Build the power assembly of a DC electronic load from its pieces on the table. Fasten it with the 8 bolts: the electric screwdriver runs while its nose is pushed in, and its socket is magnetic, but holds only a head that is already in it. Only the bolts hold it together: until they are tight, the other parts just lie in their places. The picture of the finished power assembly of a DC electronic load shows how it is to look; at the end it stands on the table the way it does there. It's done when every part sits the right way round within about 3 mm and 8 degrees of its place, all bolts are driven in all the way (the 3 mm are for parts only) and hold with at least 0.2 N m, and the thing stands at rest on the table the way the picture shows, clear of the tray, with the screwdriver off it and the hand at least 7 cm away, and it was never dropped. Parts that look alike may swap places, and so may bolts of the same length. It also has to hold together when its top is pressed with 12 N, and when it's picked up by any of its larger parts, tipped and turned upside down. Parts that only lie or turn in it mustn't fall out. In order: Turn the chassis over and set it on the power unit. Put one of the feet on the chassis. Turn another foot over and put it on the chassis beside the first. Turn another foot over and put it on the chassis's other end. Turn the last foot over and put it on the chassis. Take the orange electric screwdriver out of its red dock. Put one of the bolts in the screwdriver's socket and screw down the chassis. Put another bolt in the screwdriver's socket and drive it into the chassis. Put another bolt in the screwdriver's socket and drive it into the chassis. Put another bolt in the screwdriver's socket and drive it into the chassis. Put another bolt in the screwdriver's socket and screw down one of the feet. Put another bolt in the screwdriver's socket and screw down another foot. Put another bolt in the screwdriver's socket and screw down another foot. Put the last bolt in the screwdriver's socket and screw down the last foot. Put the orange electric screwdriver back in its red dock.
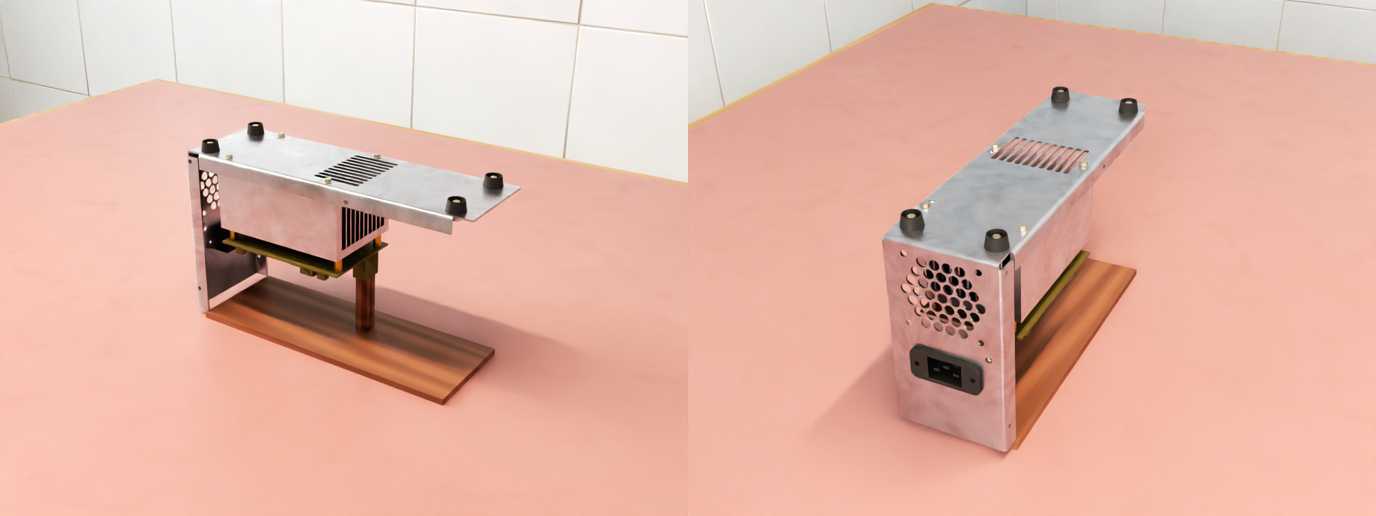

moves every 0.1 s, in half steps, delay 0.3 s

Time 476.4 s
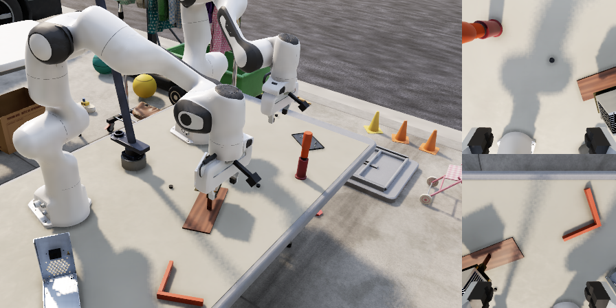C532 R504681486499600499441499420080e397595529 L551681599499600499440499420080e476591683

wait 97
R500500500500500500460
R490502493500502500460
R471508482503504500460
R449514466504508502461
R430520455505512504500
R419522446507514502500
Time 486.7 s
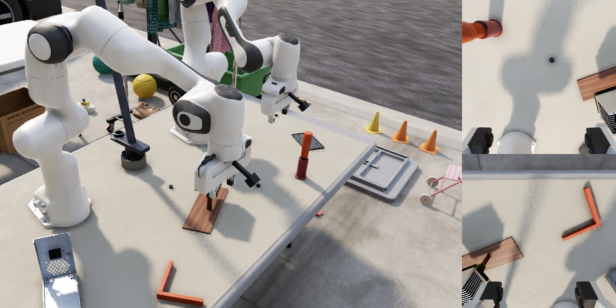C532 R502682485499600499440499420056e396595529 L551681599499600499440499420080e476591683

R413526443507514502500
R414528440505514504500
R417526440505514504500
R418526439505514504500
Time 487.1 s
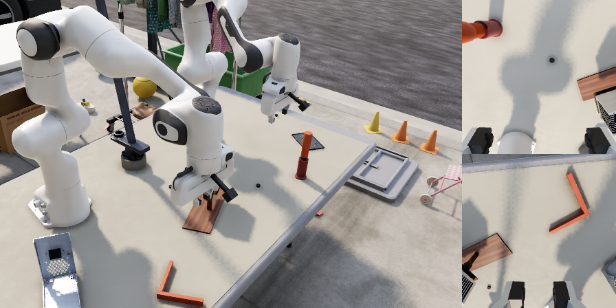C532 R488686475498600503434501425024e391594530 L551681599499600499440499420080e476591683

R421528440506514505500
R421532440506514505500
R422532441505514504500
R421534440505512504500
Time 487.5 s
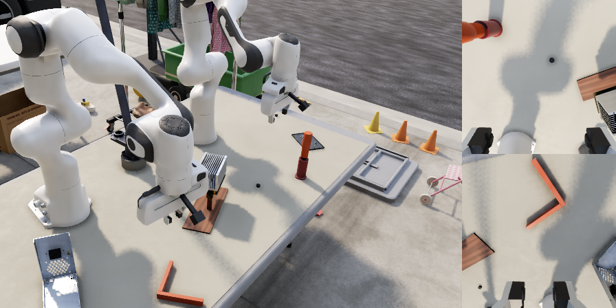C532 R470692463496600508426502432024e386593529 L551681599499600499440499420080e476591683

R423534438504512505500
R421536437504512505500
R423538438504512505500
R421542440504512505500
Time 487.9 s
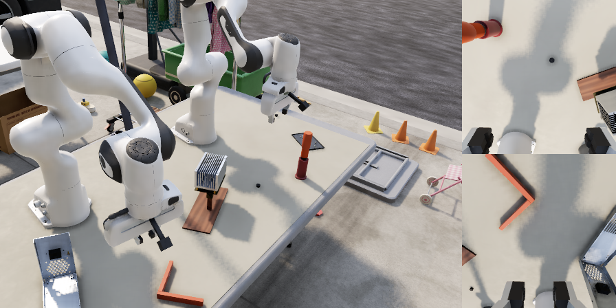C532 R454699450494599513420503439024e386593525 L551681599499600499440499420080e476591683

R424544440504512505500
R425544439504512505500
R425546439504512505500
R428548439504512505500
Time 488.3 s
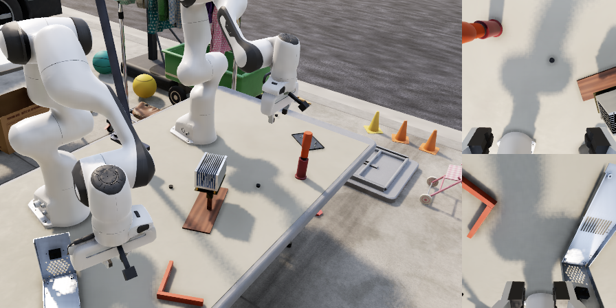C532 R437707437493598516415502447024e387595519 L551681599499600499440499420080e476591683

R431552439504512505500
R433556443504510505500
R433558445504510505500
R435564449502510503500
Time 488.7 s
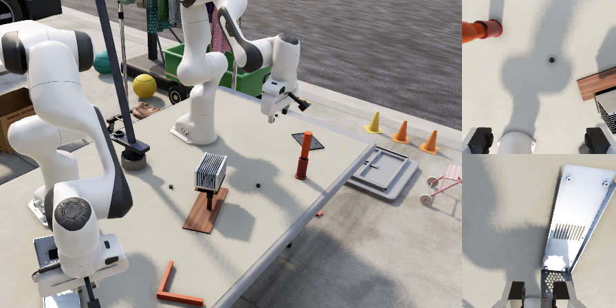C532 R422717424491597520411501454024e391599509 L551681599499600499440499420080e476591683

R436570453502508503500
R444578463501508504500
R456582476500506503500
R471574489501504502500
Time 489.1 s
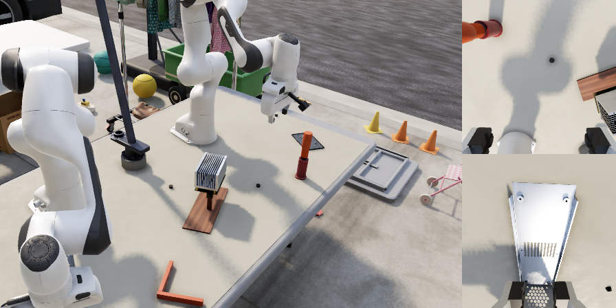C532 R408730413490596524408500461024e394607497 L551681599499600499440499420080e476591683

R483556498
R494532502
R497514502
hold
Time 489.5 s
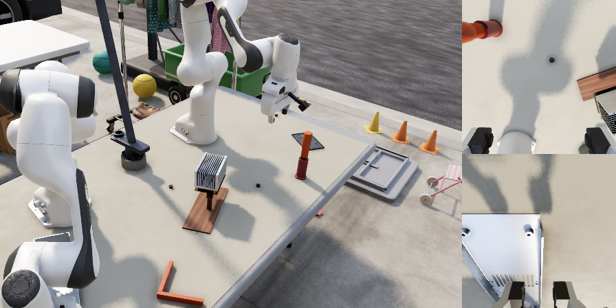C532 R400745408489596526407499464024e397617486 L551681599499600499440499420080e476591683

hold
hold
hold
hold
hold
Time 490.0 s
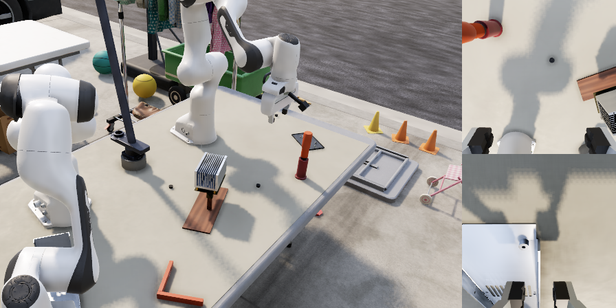C532 R399748409489596526407499464024e397619484 L551681599499600499440499420080e476591683

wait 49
R500502500
R500512500498500501500
R499526498500500503500
R498526501
R497516502
R498506501
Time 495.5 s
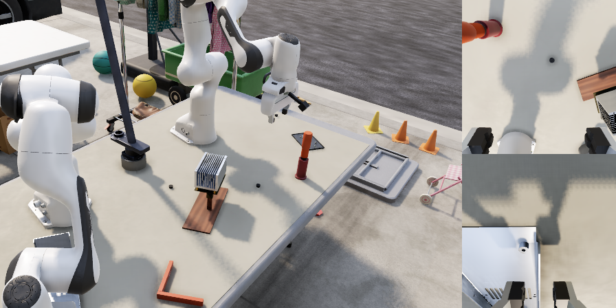C532 R399750409488596525407498464024e397619484 L551681599499600499440499420080e476591683

R500506503
R501504502
R500504500
hold
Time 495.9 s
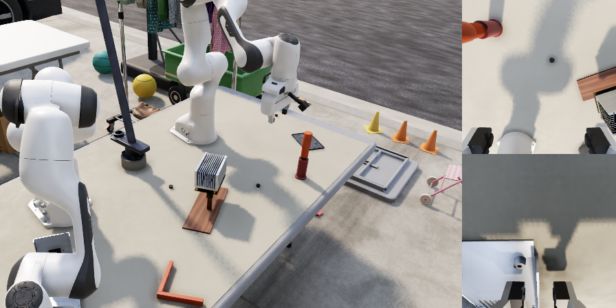C532 R399753409488596526407498464024e398621482 L551681599499600499440499420080e476591683

hold
R500500500500500500476
hold
hold
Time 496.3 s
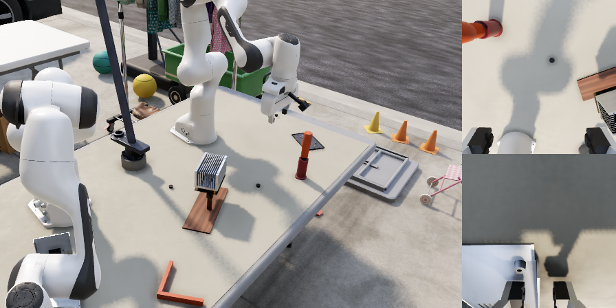C532 R399754409488596526407498464024e398622482 L551681599499600499440499420080e476591683

hold
hold
hold
R500498500498500501500
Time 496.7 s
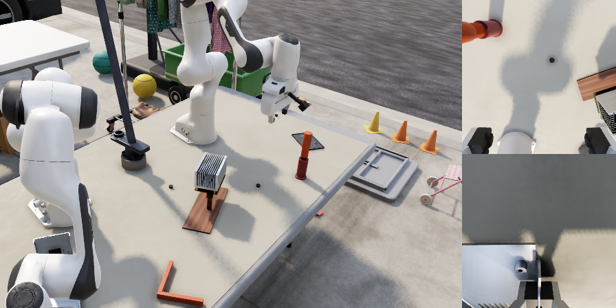C532 R399754409488596526407498464002e398622482 L551681599499600499440499420080e476591683

R500488500494500499500
R500474503488500497500
R504454505480498493500
R506438508474496492500
R514428512471492489500
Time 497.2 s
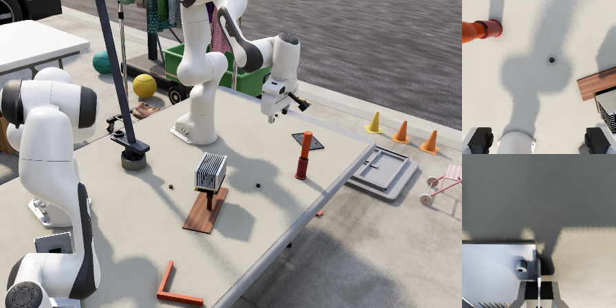C532 R399753409488596525407498464002e398621482 L551681599499600499440499420080e476591683

R525428516473486488500
R533432517473482488500
R536438518475480487500
R536442520476478485500
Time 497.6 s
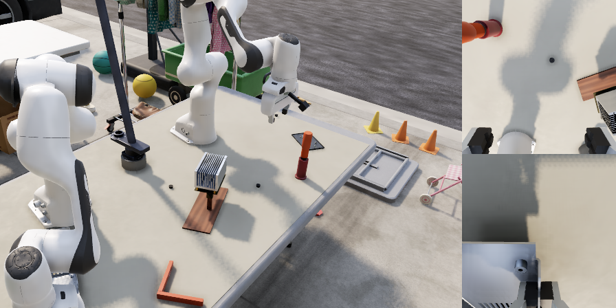C532 R400741411495600507408498461002e394610492 L551681599499600499440499420080e476591683

R537444525479476486500
R536448528479476486500
R536452528481476485500
R533456530483474485500
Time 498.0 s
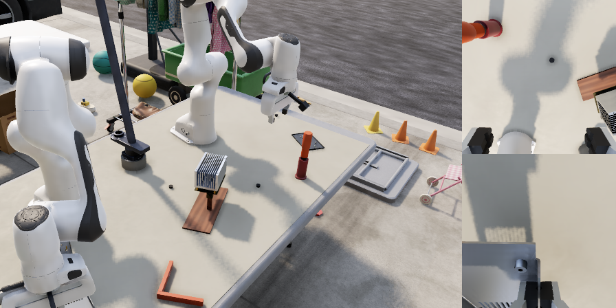C532 R407728415505599487415498448002e388601504 L551681599499600499440499420080e476591683

R531458534483474485500
R526460538485474484500
R526462538487474483500
R521464537488474481500
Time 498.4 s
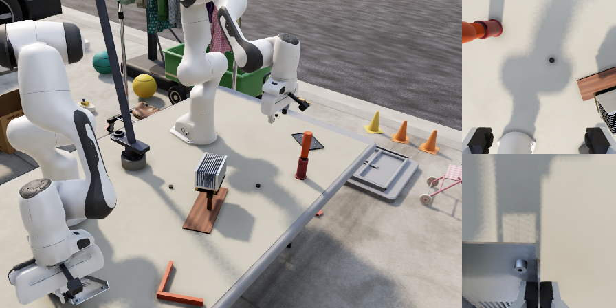C532 R415718422520595474426497433002e383596514 L551681599499600499440499420080e476591683

R519468538490472480500
R515468536491472479500
R512470536493472478500
R505470536492474476500
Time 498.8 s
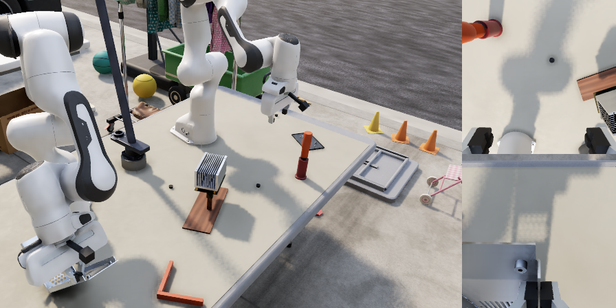C532 R420710430537588469441496420002e380592524 L551681599499600499440499420080e476591683

R501470534492474476500
R494470532493474475500
R490472530495474474500
R483474528497476472500
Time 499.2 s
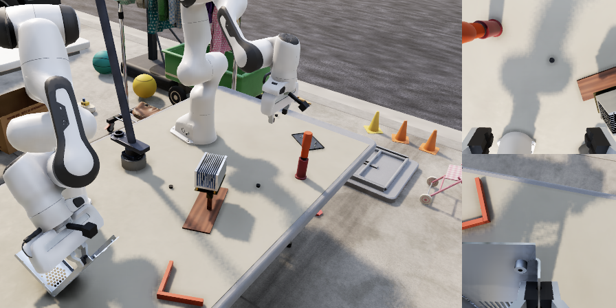C532 R421704438555579472458497409002e375591534 L551681599499600499440499420080e476591683

R478478524497476472500
R470480520498478471500
R462482516500480470500
R453484514500482467500
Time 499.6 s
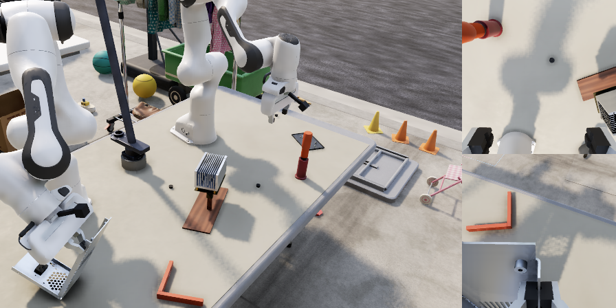C532 R419699444573566480476497403002e369591541 L551681599499600499440499420080e476591683

R446484509500486464500
R439474506502490466500
R438458505501494469500
R444446500502498473500
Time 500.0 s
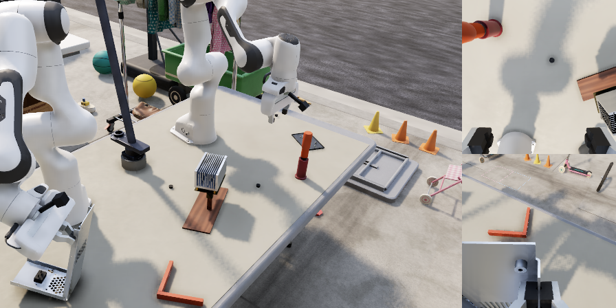C532 R412695448587548491491498400002e366591540 L551681599499600499440499420080e476591683

R455446497503500478500
R466456498502500483500
R476464498501500489500
R487478500
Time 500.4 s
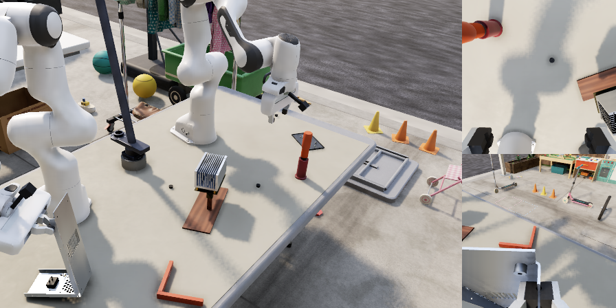C532 R399688449596527495496498400002e364591536 L551681599499600499440499420080e476591683

R497490500502500496500
hold
hold
hold
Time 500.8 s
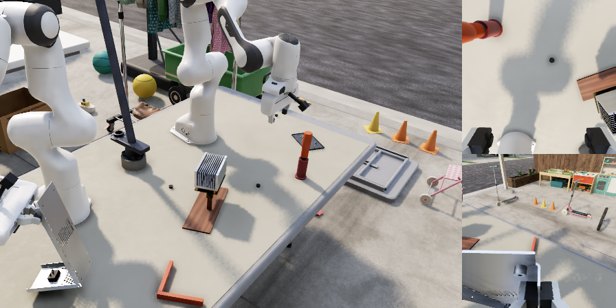C532 R394681449598520495496499400001e362591538 L551681599499600499440499420080e476591683

hold
hold
hold
R500498500503500498500
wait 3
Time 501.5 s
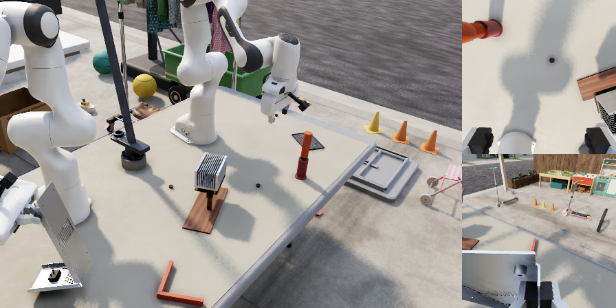C532 R394681449598519495495499400001e362591537 L551681599499600499440499420080e476591683

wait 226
R501496502502498499500 L495502494500500503464
R504492502503496500500 L487508480498502507500
R511488504501494502500 L476514463497506512500
R516484508501492502500 L469520446496508518500
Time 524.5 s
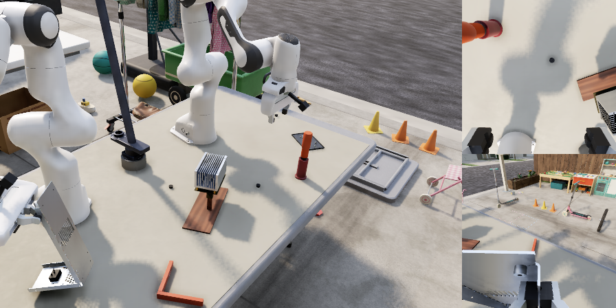C532 R394681449598519495495499400001e362591537 L551681599499600499440499420080e476591683

R523482513502490503500 L461526432495510524500
R531482517501486504500 L452532421492512529500
R540480520501484504500 L448532416489514531500
R544476522501482504500 L448532416488514534500
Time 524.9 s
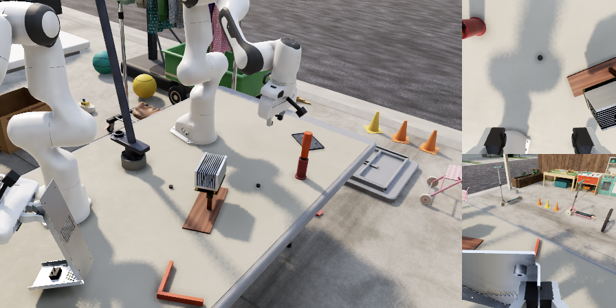C532 R396679450598520499499499400001e362591539 L547683592491600497438492422050e480591679

R547474525501482504500 L451530419487512535500
R551476527500482503500e507500520 L455526421487512535500
R556478533501480502500 L460522425486512534500
R560478535502480503500 L464520427483512533500
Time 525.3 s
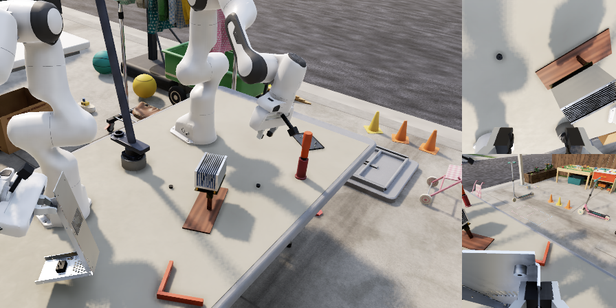C532 R404675454597524510511500401001e362591543 L537690575470595493434474430044e490593668

R563476540501480504500 L468518432483512533500
R570476545500478503500 L469516436483510533500
R572476548501478502500 L469514440483510533500
R573478550501476502500 L473514442483510533500
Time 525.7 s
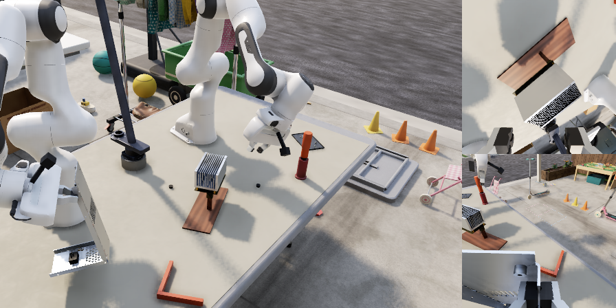C532 R415671460594527523524500403001e363591547 L528695559447584488437452439044e500598656

R575478551500476503500 L477514444481508535500
R578478556500474503500 L477512447481508535500
R581476559500474503500 L479510450480506533500
R583476560501474502500 L479508453479506531500
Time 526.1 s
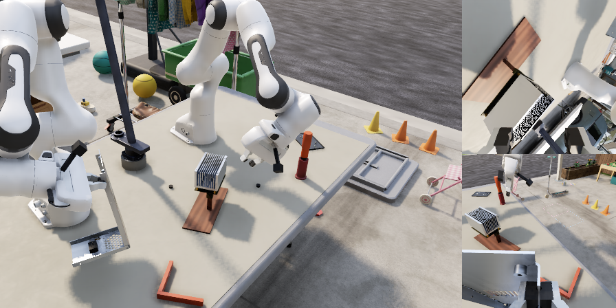C532 R430667470588529538539500408001e363592550 L522698546428568485446431451044e509607647

R585474561500474500500 L481506459480504530500
R584474564501472502500e520498490 L481504462482504529500
R584472564501472502500 L482504466483504528500
R584472564501472502500 L481504469484502525500
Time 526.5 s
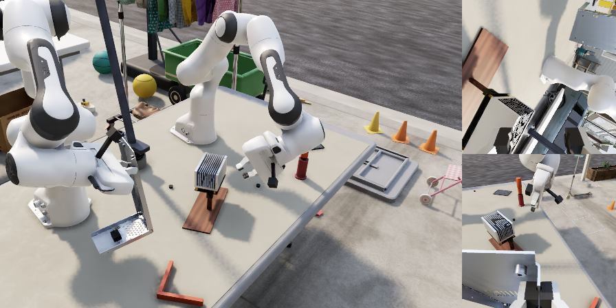C532 R447662482579531553556500417001e364592550 L517701536414547481461415465044e518617639

R583468562500470500500 L478502471485502524500
R581466564500468500500 L478500474484502522500
R579464560500468500500 L473500478486500521500
R576462560501468502500 L469498479489500519500
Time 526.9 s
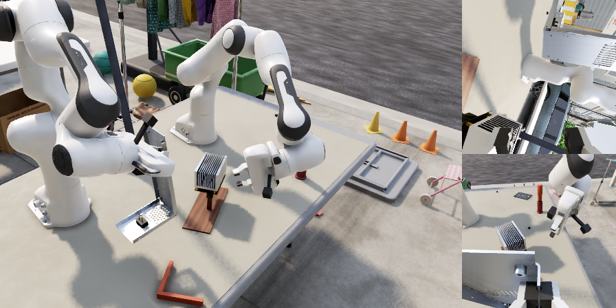C532 R465657496566531568572500431001e368591547 L513702528406527480478405477044e524627634

R567462555501468502500 L464500482493500513500
R551464547502472499500 L463502485494500509500
R537466535502476499500 L467500490496500505500
R523472523501482502500 L472502493
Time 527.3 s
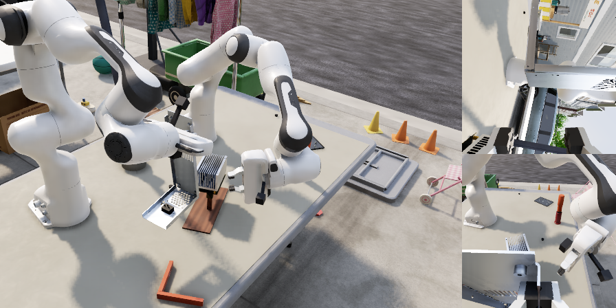C532 R482650509548532582586499450002e375591540 L508702523403511479492401487044e527634631

R513482513501488502500 L482500496
R504490505 L492500499
hold
hold
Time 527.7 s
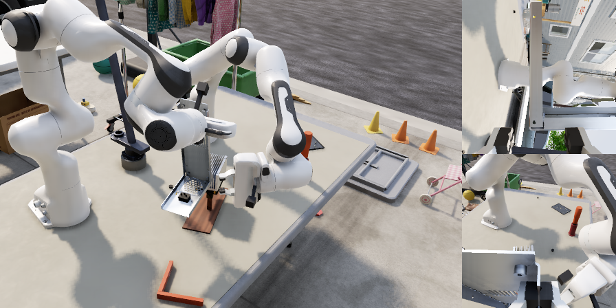C532 R490644517532533589594499466002e382591535 L501702521402506479497401489044e526635629

hold
R499498498501500504500
hold
R500498500
hold
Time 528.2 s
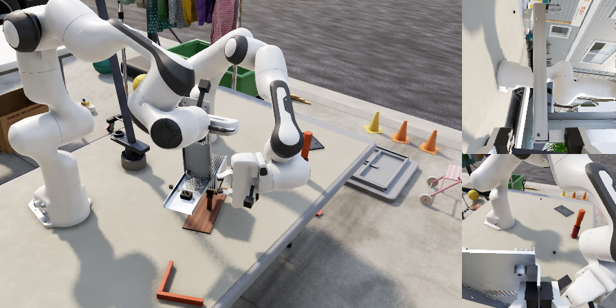C532 R491643517530532590595499468002e382591534 L500702521402506479496401489044e526635629

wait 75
L492500499
L480502497
L468500497
L466500496
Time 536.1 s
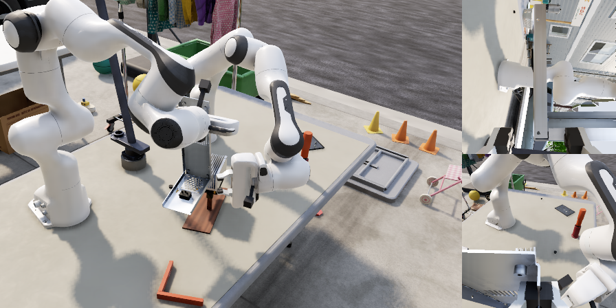C532 R491643517530532590595500468001e382591534 L500702521402506479496401489044e526635629

L468500494
L471502495
L478500497
hold
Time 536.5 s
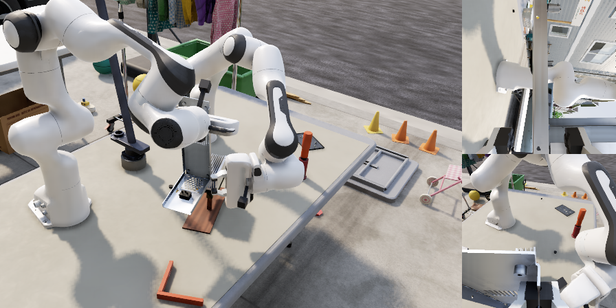C532 R491643517530532590595500468001e382591534 L494703520402506479496401489044e524634629

hold
hold
L500500500502500499460
L500500500502500499460
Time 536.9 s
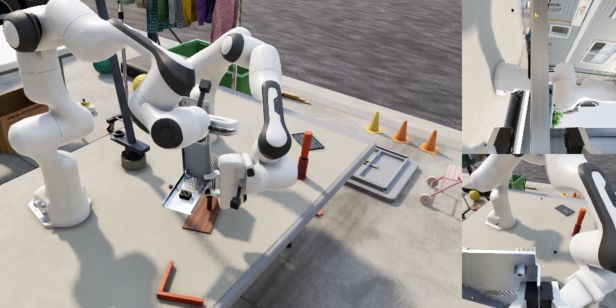C532 R491643517530532590595500468001e382591534 L490703519402506479496401489044e523633628

L500500500500500500460
L500500500500500500463
hold
R500498500
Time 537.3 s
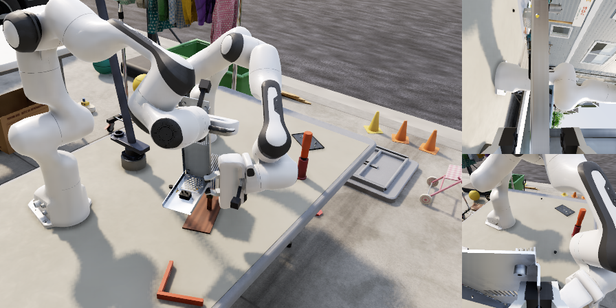C532 R491643517530532590595500468001e382591534 L490703519402506479496401489030e523633628

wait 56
R500498500500500500524
hold
hold
hold
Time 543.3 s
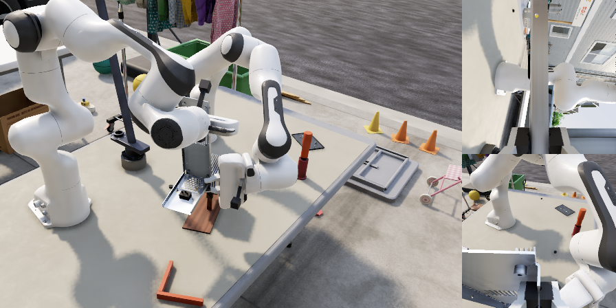C532 R491643517530532590595500468001e382591534 L490703519402506479496401489015e523633628

L500494500500500503500
L500496500
R497498492
R491492474
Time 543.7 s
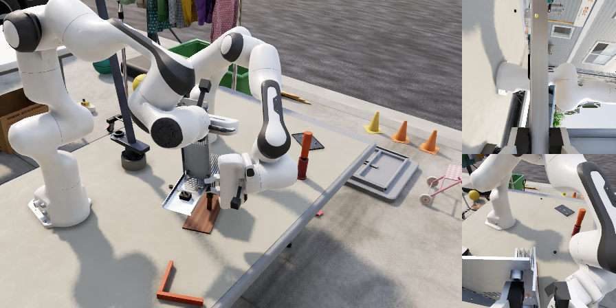C532 R491642517530532590595500468025e382591534 L490703519403508479495401489015e522633628

R487486460498502507500
R484482457495502519500
R486480465492504529500
R487480477490506533500 L501498504
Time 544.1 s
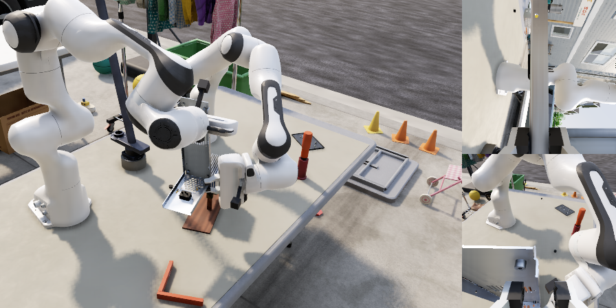C532 R490641514530532590595500468025e382591534 L490703519403507479495401489015e522633628

R491478489488506534504 L502498506
R494478499486508534500 L503498508
R498478507486508534500 L502498509
R500478513486508534500 L502496509
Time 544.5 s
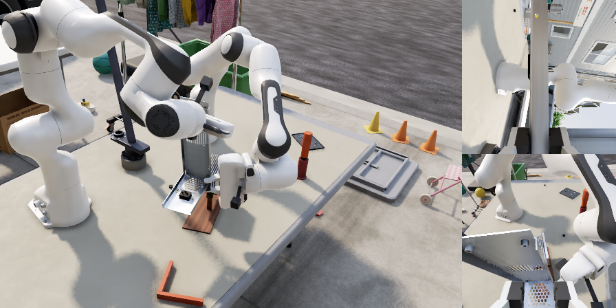C532 R487637508525543586592518464025e383592532 L490703520402507479495401489015e522633628

R503482513487510533500 L502496509
R504482515486510531500 L500496510
R504482515486510531500 L500498510
R505482516484512532500 L502498509
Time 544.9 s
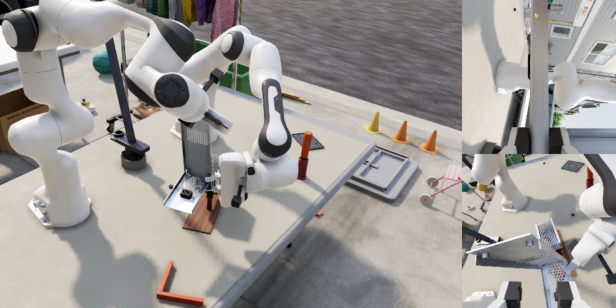C532 R487633509518557580582536456029e382591534 L491703522403507479495401489015e523632629

R506482518484512532500 L502498509
R507482520486512531500 L502498509
R509486518487512533500 L502498509
R509486518487512533500 L503498510
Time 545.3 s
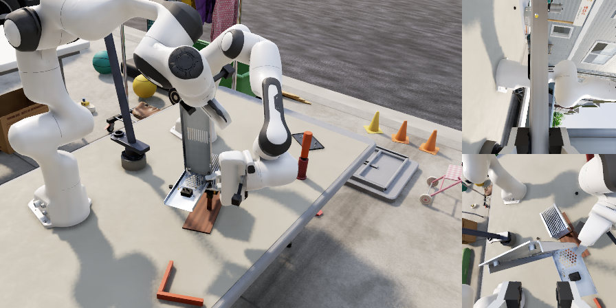C532 R488629512510569572567549444029e382591536 L491703524403507479495401489015e523630630

R509488518486512531500 L503498510
R508486517486512531500 L500498510
R509488518484512532500 L500498510500500503500
R509488516484512532500 L500498510
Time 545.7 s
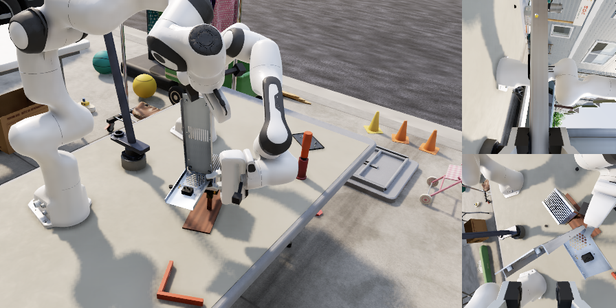C532 R489626516499577564549556433029e385592535 L491703526403507479495401489015e523629631

R509488518486512531500 L502496509
R508492517486512531500 L502498509
R508492517483512531500 L502498509
R509494518483512531500 L503498508
